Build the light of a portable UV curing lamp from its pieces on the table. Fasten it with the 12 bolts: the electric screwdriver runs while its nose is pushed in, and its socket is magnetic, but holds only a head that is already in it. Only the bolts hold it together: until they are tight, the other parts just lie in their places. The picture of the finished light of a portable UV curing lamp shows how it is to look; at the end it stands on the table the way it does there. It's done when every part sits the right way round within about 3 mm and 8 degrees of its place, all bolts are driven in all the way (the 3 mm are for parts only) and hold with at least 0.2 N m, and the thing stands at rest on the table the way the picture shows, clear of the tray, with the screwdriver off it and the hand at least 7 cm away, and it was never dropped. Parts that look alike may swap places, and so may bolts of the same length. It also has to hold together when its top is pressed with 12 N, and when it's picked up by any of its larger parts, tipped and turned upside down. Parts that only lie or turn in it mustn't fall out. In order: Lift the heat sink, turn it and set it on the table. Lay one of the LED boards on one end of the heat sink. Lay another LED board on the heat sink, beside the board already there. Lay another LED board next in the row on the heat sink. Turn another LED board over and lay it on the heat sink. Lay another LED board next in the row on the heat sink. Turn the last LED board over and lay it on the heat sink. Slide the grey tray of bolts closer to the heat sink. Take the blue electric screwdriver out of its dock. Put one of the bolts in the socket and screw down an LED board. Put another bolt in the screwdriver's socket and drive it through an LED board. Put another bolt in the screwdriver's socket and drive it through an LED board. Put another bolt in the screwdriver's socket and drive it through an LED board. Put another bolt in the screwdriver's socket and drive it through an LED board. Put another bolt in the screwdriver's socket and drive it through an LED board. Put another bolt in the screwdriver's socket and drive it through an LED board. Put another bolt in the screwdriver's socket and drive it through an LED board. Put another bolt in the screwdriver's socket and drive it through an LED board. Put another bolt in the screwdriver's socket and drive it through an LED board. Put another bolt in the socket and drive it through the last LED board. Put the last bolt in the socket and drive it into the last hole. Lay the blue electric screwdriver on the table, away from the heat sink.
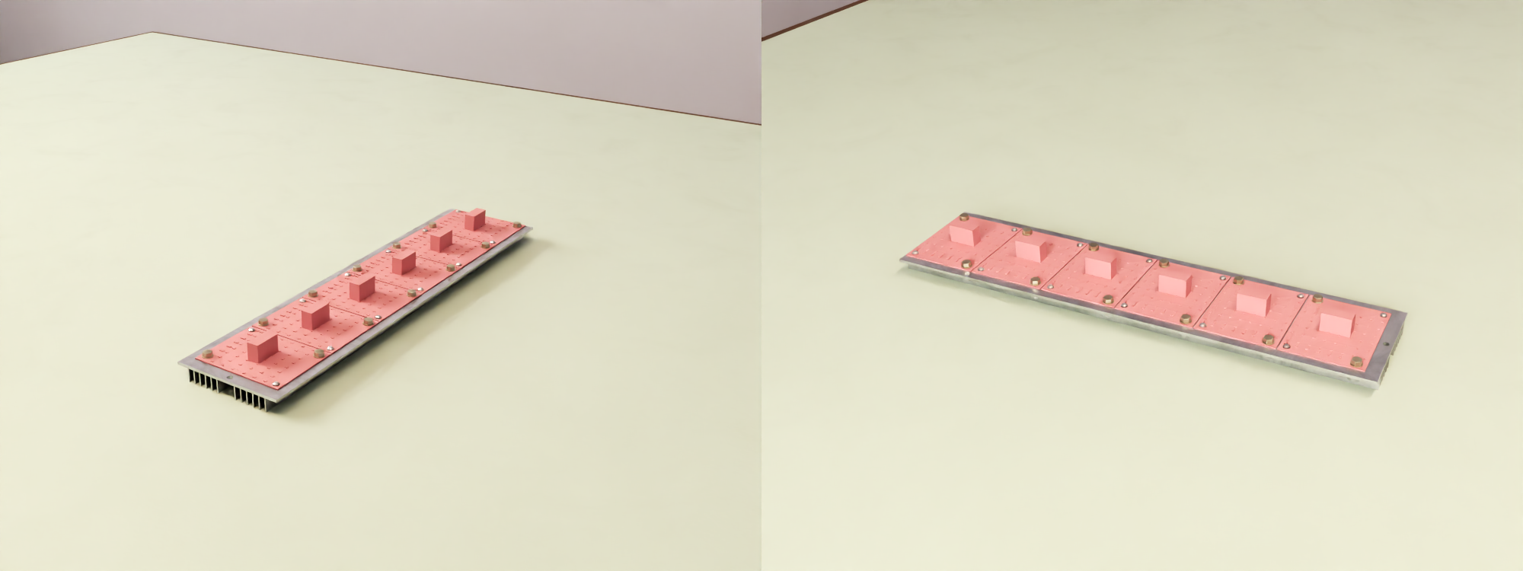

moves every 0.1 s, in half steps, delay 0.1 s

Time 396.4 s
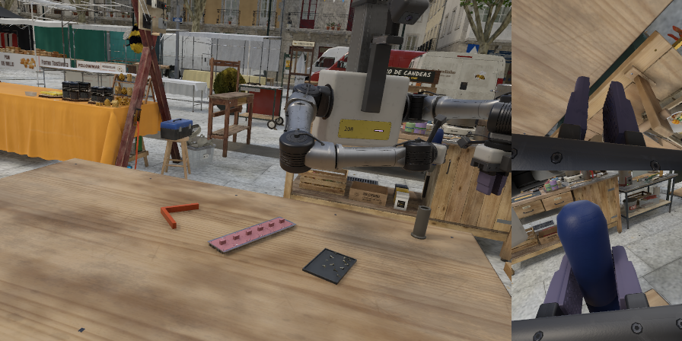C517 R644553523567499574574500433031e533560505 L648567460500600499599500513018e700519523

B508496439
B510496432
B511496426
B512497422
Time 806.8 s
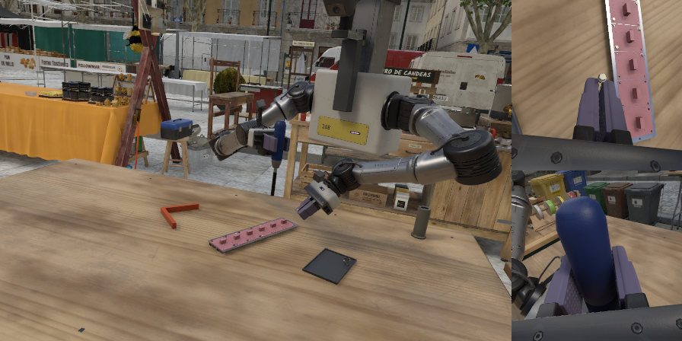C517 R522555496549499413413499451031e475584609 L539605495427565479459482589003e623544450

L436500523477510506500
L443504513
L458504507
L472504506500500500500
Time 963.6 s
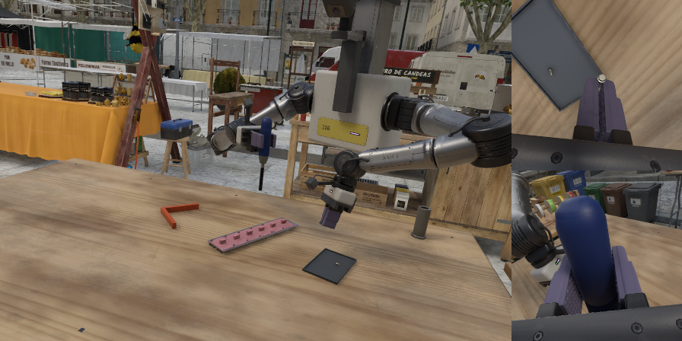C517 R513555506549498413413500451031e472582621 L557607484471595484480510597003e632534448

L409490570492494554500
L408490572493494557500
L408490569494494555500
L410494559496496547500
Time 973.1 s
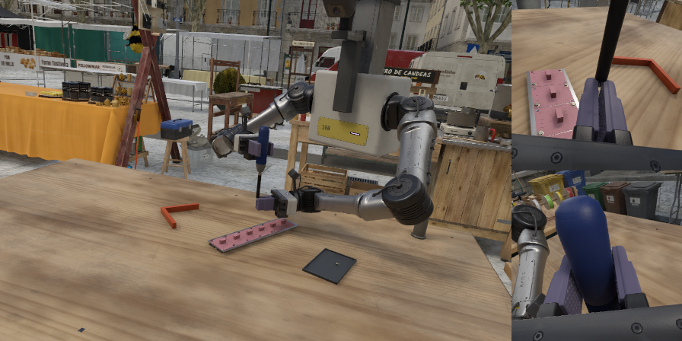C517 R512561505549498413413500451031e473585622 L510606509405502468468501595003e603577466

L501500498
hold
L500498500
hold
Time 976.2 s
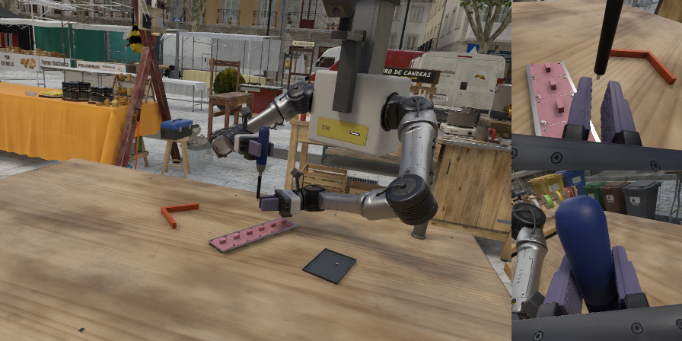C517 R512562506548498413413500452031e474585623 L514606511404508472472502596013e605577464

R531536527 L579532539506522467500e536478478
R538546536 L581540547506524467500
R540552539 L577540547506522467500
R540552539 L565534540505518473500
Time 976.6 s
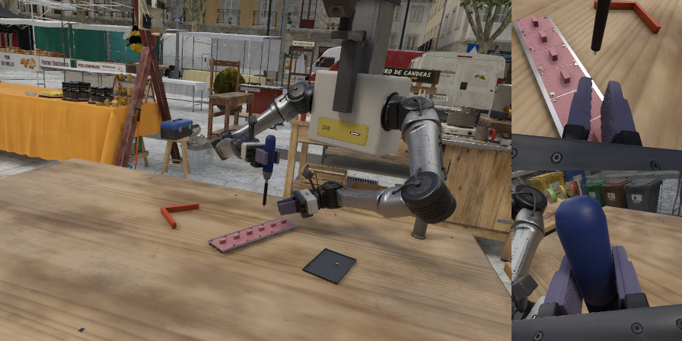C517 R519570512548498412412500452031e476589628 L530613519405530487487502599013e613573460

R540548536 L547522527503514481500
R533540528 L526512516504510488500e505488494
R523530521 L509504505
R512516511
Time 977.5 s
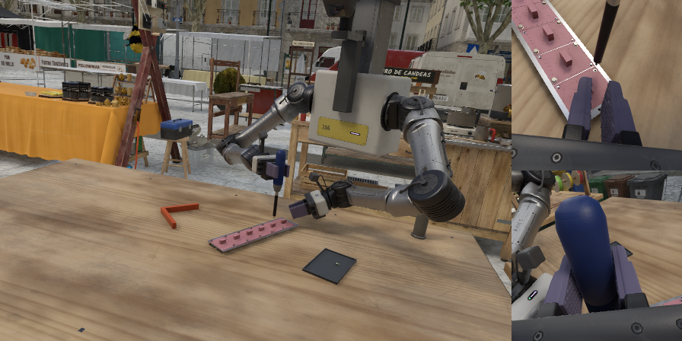C517 R527581520548498413413500451031e481594638 L539617525409542496496500600013e616571458

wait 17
R500500500 L496498498499504497486
L488494498498510495500
R500502500 L476490494499518493500
R500504500 L464486490499530488500
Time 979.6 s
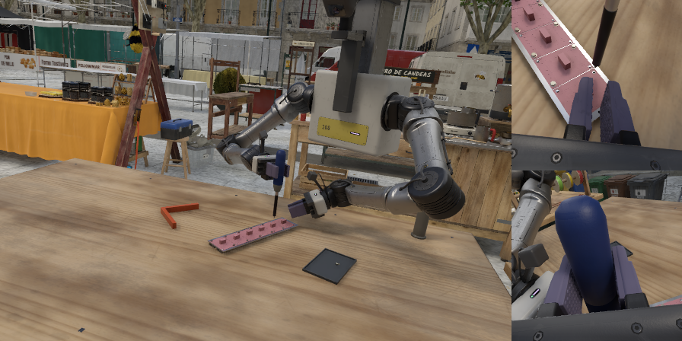C517 R528582520548498413413500452031e481594638 L537616525410544501501501600007e615569458

R500506500 L464494490499532488500
R501506498 L475514492499522493500
R500508500 L490526497500510496500
R501508503 L499522502501504498500
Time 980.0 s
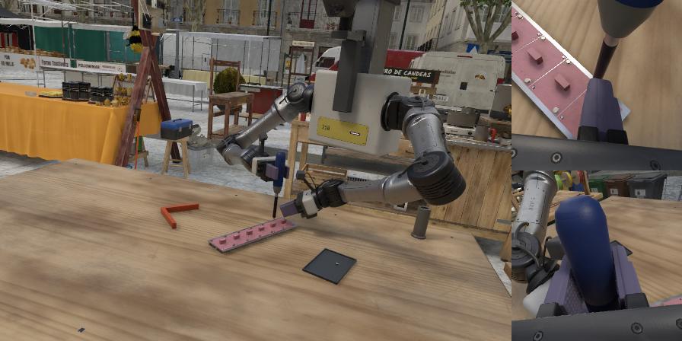C517 R528583519548498413413500451031e482594638 L531617522415550516519501598000e612559455

R499508502 L500514500
L501508498
R499502497 L501506498
R501502498
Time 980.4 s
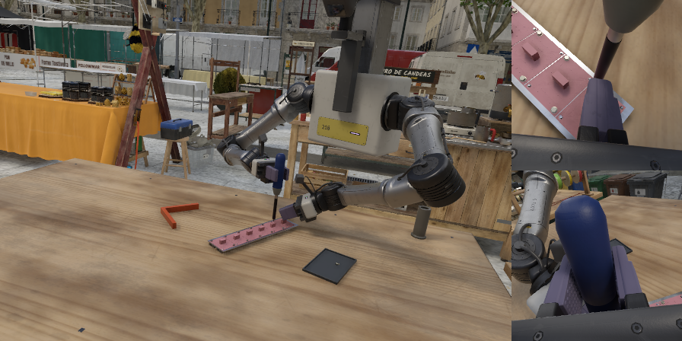C517 R527584520548498413413500452031e482594638 L531619522415549517520500598000e612560455

R501502498
R502502501
R504502502
R504502505
R502502505
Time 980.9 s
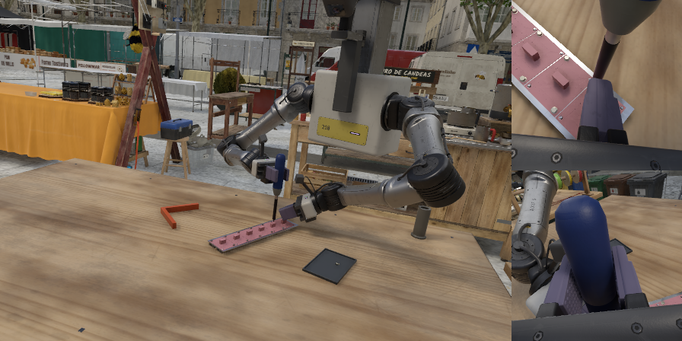C517 R528585519548498413413500452031e482595638 L531619522415549517520500598000e612560455

R498504504
hold
R497498496
R500498496
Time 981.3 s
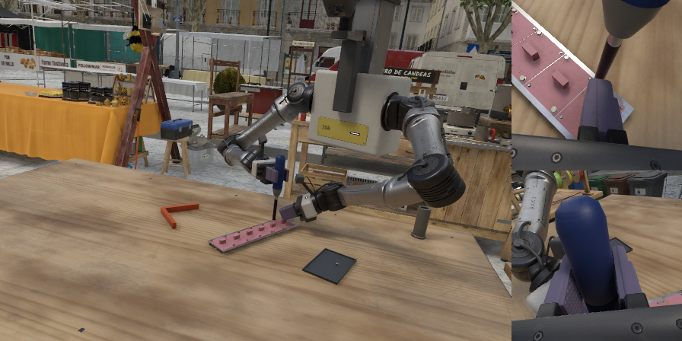C517 R527585520548498413413500452031e482595639 L531619523415549517520500598000e612560455

R503498495
hold
R501498503
hold
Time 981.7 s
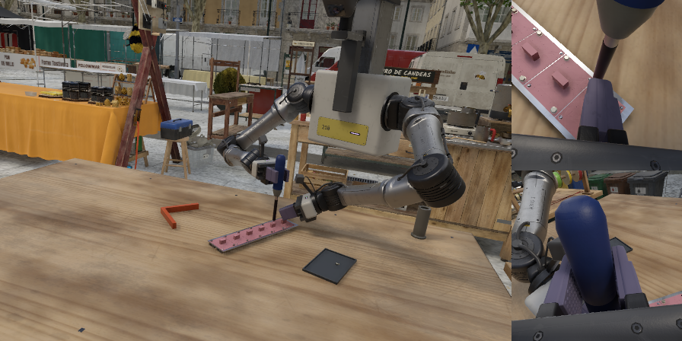C517 R528585519549499413413500451031e482595638 L531619523415549517520500598000e612560455

R501500503
hold
hold
hold
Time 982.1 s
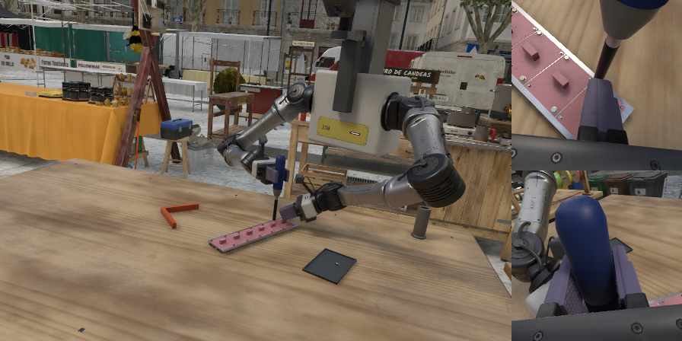C517 R528585520548498413413500452031e482595638 L531619523415549517520500598000e612560455

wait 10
R499502502
hold
R500502500
R502502501
hold
R499502502
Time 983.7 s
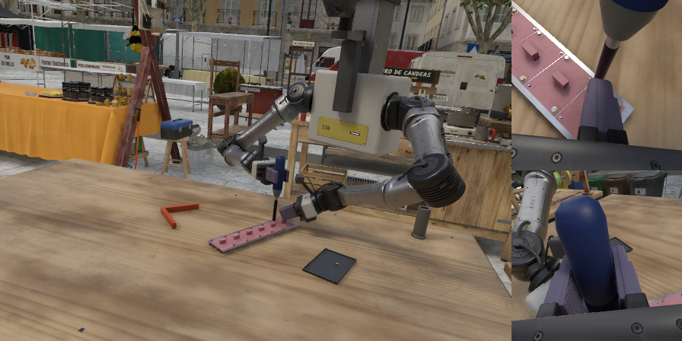C517 R528586520548498413413500452031e482595639 L531619522415549517520500598000e612560455

R497502501
R498502499
R499502497
R502504496
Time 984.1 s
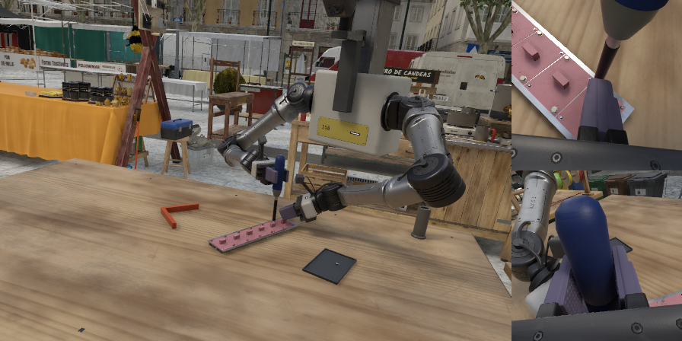C517 R527586520548498413413501451031e483595639 L531619522415549517520500598000e612560455

R505502498
R506502501
R504500505
R501502503
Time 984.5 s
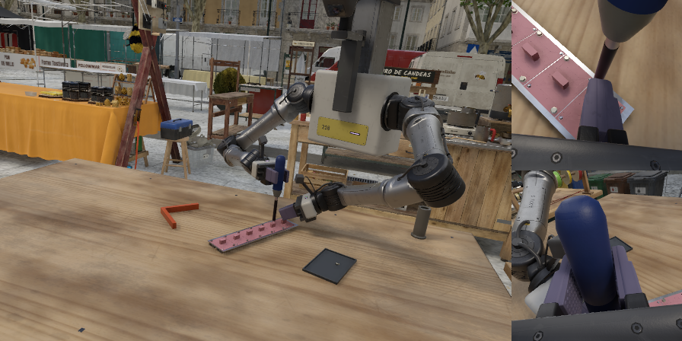C517 R528586520548499413413500452031e482595638 L531619523415549517520500598000e612560455

R499502502
R500506500
hold
R502508501
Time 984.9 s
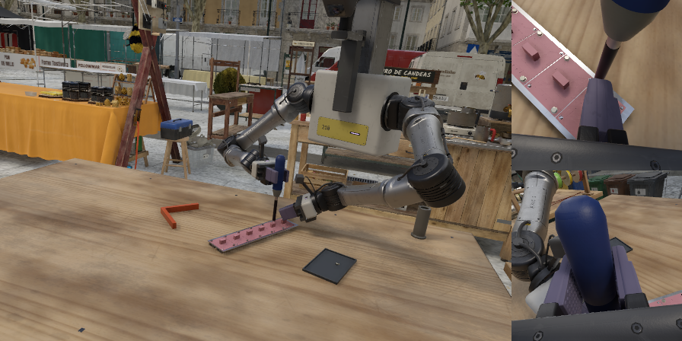C517 R527586520548498413413500452031e483595639 L531619522415549517520500598000e612560455

R503508499
R504510500
hold
R504508500
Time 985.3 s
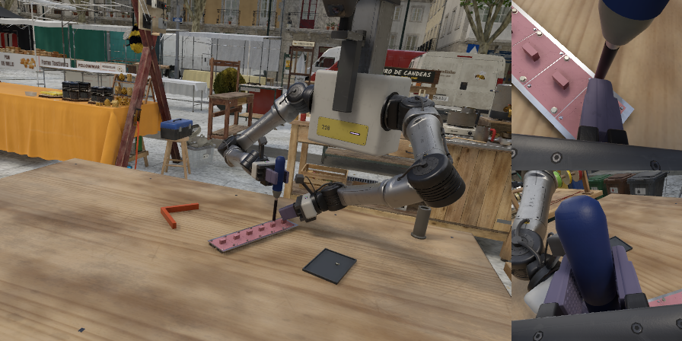C517 R528587520548498413413500452031e483596639 L531619522415549517520500598000e612560455

hold
hold
R504508500
hold
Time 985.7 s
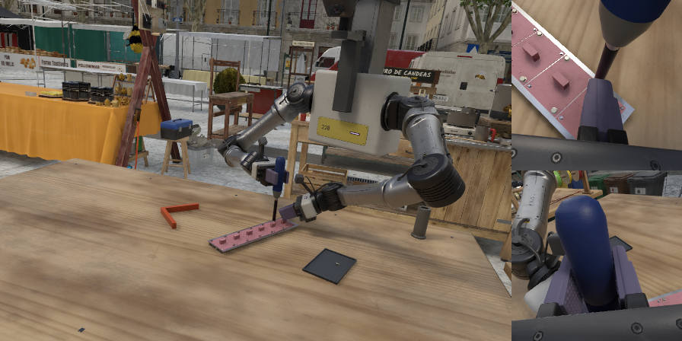C517 R528587520548498413413500452031e483596639 L531619522415549517520500598000e612560455

hold
hold
hold
R504508500
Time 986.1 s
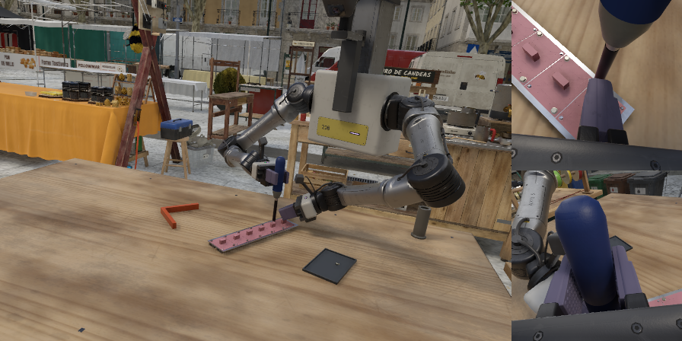C517 R528587520548498413413500452031e483596639 L531619522415549517520500598000e612560455

hold
hold
hold
hold
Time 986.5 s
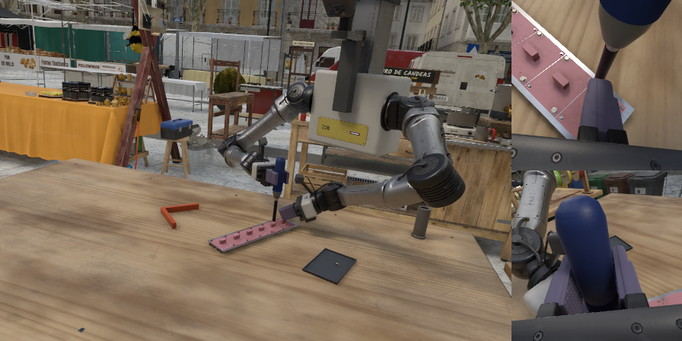C517 R528587520548498413413500452031e483596639 L531619522415549517520500598000e612560455

R503508499
hold
R504508500
R504508500
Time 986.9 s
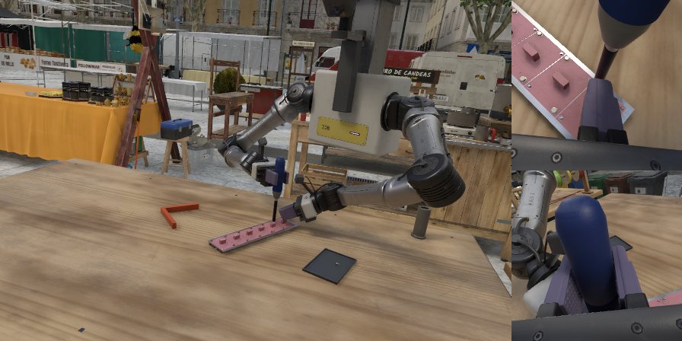C517 R528587520549498413413500451031e483596639 L531619522415549517520500598000e612560455

hold
hold
R504508500
hold
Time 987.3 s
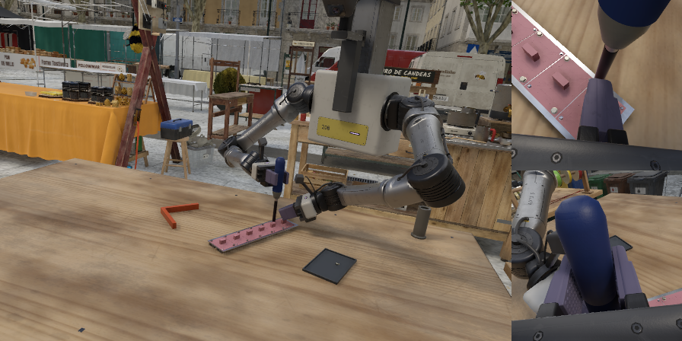C517 R528587520549498413413500451031e483596639 L531619522415549517520500598000e612560455

hold
R504508500
hold
hold
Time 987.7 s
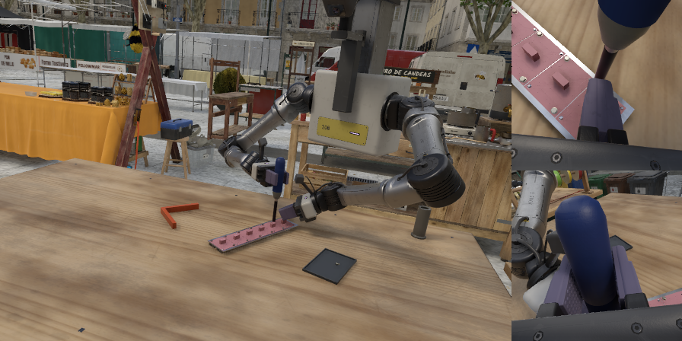C517 R528587520548498413413500452031e483596639 L531619522415549517520500598000e612560455

hold
hold
hold
hold
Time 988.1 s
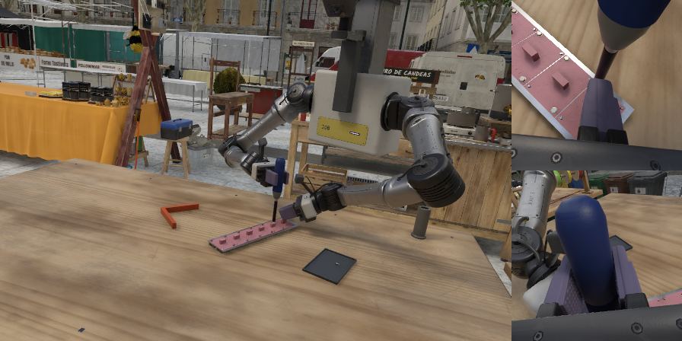C517 R528587520549498413413500451031e484596639 L531619523415549517520500598000e612560455

hold
hold
hold
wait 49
R503500499
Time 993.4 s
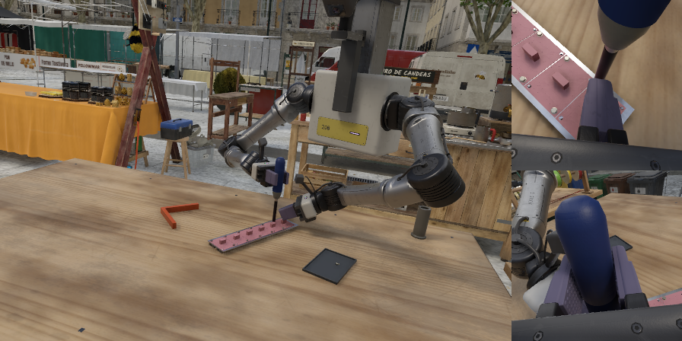C517 R528588520548498413413500452031e483596639 L531619522415549517520500598000e612560455

R501488498
R500472500e481482493
R500460500
R500440500
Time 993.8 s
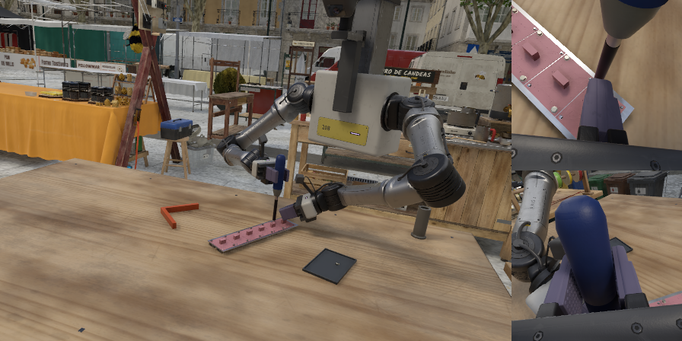C517 R528584520548498413413500452031e482594638 L531619522415549517520500598000e612560455

R500430500
R501436498 L503496499501500494500
R500452500 L501484498502498488514
R500472500 L502468492506496476510
